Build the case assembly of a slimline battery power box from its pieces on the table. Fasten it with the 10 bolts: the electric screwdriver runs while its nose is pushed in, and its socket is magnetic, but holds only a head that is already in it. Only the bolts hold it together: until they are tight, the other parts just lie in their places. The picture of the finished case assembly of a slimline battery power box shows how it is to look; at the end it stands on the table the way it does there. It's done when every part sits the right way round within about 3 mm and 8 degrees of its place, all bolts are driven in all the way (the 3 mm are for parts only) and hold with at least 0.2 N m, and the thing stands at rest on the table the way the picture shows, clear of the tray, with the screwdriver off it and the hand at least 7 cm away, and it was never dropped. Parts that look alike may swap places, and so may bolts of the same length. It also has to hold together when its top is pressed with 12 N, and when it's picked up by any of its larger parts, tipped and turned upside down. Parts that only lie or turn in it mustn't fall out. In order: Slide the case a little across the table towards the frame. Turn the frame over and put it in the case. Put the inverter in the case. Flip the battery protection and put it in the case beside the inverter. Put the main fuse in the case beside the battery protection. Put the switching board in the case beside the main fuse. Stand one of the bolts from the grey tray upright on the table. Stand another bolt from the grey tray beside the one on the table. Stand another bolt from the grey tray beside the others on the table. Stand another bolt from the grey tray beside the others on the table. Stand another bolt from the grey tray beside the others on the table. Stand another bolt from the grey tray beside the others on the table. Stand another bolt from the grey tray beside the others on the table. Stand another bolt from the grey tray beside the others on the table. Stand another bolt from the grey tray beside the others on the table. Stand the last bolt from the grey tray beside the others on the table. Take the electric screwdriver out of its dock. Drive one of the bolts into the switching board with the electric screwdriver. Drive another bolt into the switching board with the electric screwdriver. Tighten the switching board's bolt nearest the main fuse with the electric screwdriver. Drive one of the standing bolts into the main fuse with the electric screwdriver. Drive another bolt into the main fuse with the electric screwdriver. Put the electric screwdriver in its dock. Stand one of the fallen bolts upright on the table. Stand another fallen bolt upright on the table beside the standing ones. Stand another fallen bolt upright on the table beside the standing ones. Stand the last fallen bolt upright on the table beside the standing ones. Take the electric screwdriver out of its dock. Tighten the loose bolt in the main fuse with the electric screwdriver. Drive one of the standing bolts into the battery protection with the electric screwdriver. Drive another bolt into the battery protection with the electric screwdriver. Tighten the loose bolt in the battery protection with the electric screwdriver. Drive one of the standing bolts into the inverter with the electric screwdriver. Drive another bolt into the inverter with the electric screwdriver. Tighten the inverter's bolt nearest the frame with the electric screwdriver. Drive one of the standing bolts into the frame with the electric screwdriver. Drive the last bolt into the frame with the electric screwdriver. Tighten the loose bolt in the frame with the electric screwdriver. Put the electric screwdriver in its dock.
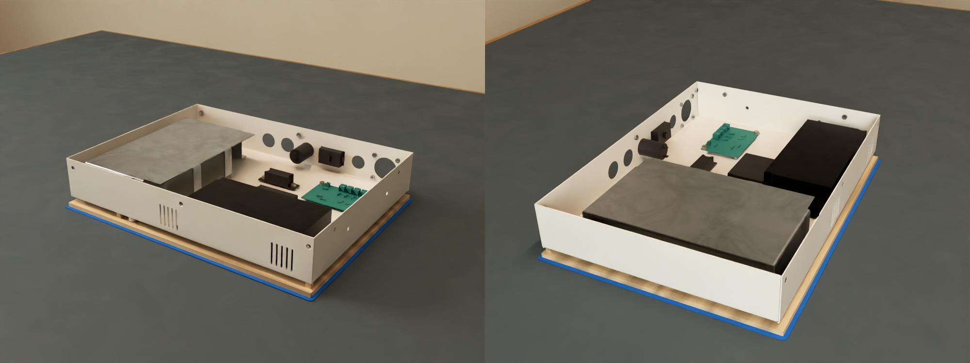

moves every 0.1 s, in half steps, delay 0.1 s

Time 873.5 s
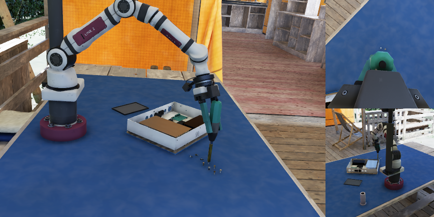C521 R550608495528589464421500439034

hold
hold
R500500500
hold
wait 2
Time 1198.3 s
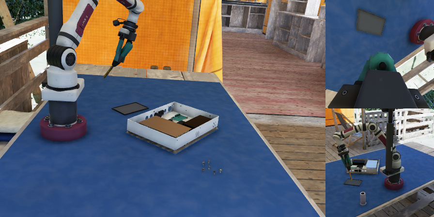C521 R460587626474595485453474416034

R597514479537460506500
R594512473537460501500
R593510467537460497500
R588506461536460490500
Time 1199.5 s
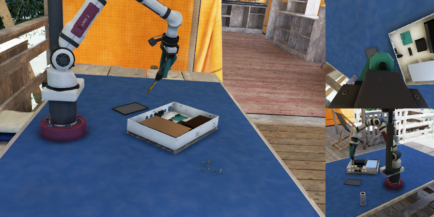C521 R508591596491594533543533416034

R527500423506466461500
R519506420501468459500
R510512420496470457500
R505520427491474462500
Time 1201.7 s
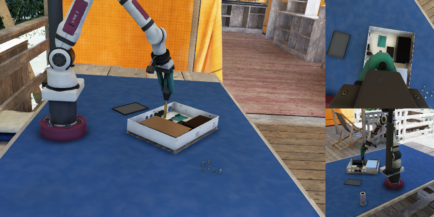C521 R514600568524591535582500443034

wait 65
R503500496
R508506494502500499500
R508510494504500498500
R504514498
R503516501
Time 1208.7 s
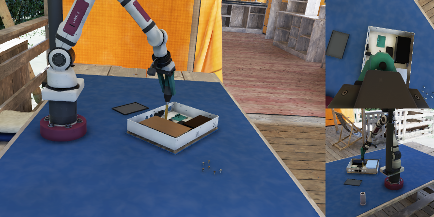C521 R515602567524590536582501443034

R501512502
R501504502
R501500502
hold
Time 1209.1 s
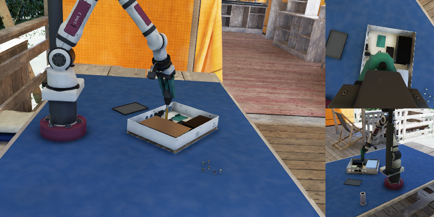C521 R515605567525590537582500443034

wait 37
R500498500
R501498502
R501502502
R500504500
hold
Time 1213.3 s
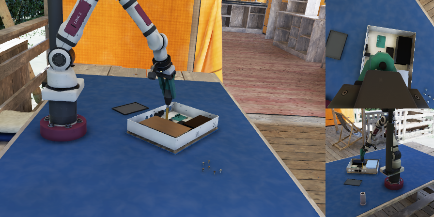C521 R516605568525590536582500443034

R500500500
hold
hold
hold
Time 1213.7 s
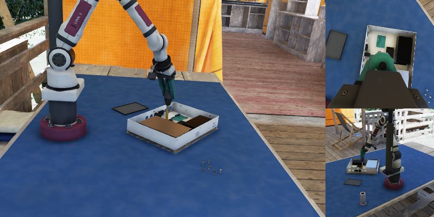C521 R516605568525590537582500443034

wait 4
R500502500
R500506500
R500508500
R500506500
hold
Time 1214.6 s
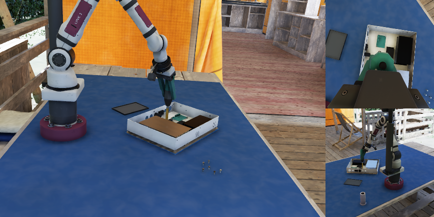C521 R516606568525590537582500443034

hold
hold
hold
hold
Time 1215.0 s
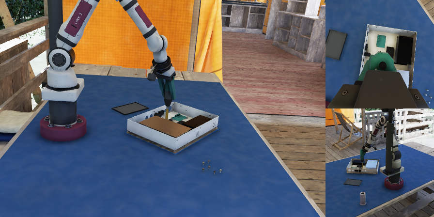C521 R516606568525590537582500443034

hold
hold
hold
hold
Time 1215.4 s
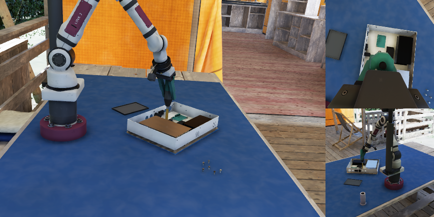C521 R516606568525590537582500443034

hold
hold
hold
hold
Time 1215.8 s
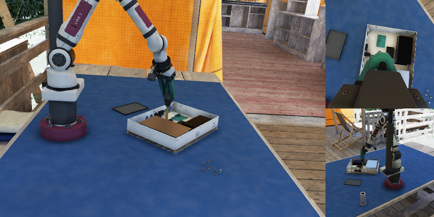C521 R516606568525590537582500443034

hold
hold
hold
hold
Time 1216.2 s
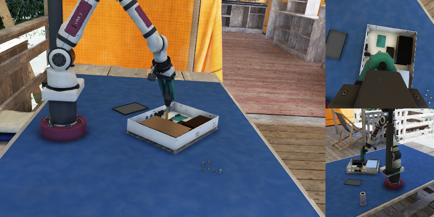C521 R516606568525590537582500443034

hold
hold
hold
hold
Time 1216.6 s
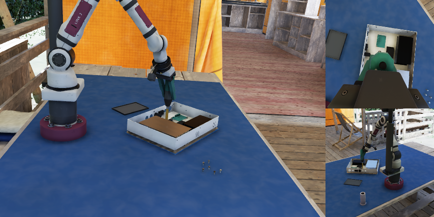C521 R516606568525590537582500443034

hold
hold
hold
hold
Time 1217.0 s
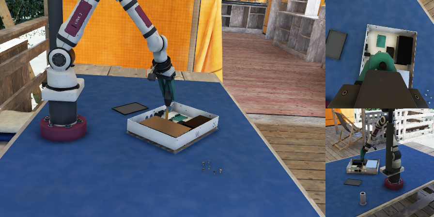C521 R516606568525590537582500443034

hold
hold
hold
hold
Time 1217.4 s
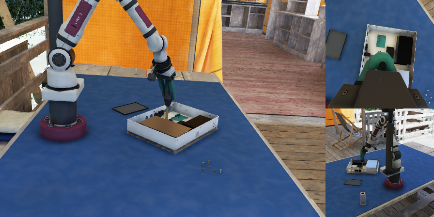C521 R516606568525590537582500443034

hold
hold
hold
hold
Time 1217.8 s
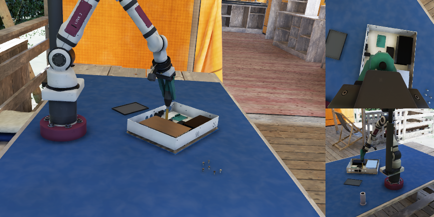C521 R516606568525590537582500443034

hold
hold
hold
hold
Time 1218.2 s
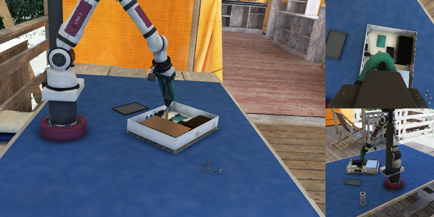C521 R516606568525590537582500443034

hold
hold
R500504500
R501506502
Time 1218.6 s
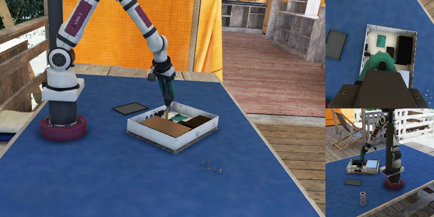C521 R516606568525590537582500443034

R501506502
hold
hold
hold
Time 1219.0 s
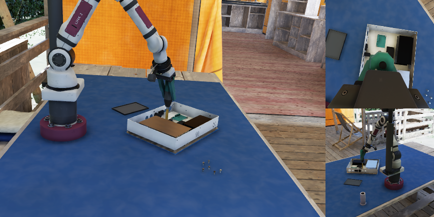C521 R516607568525590536582500443034

hold
hold
hold
R500500500
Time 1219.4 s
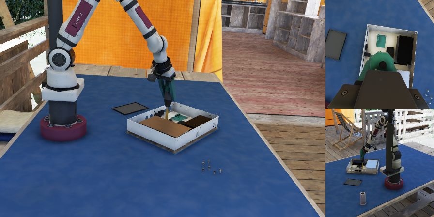C521 R516607568525590536582500443034

hold
R500500500
hold
hold
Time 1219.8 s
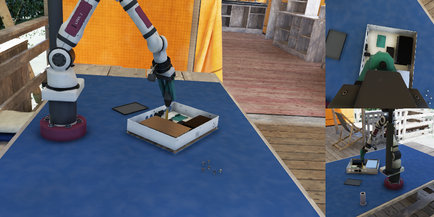C521 R516607568525590537582500443034

hold
hold
hold
hold
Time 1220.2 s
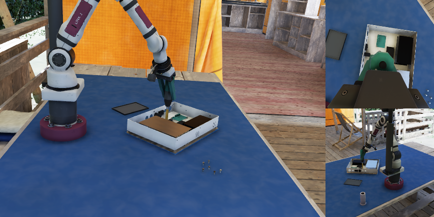C521 R516607568525590537582500443034

hold
hold
hold
R501504502
